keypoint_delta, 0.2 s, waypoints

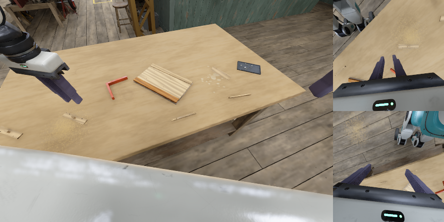R 334 149 135, 0 100 0, -99 0 15, 128. L -333 330 269, 1 100 0, -98 1 20, 31. Base. Camera 526, 0 84 55, 100 0 0

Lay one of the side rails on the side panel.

R500500499500500500500500503 L455512495498500498499500502 B500500500
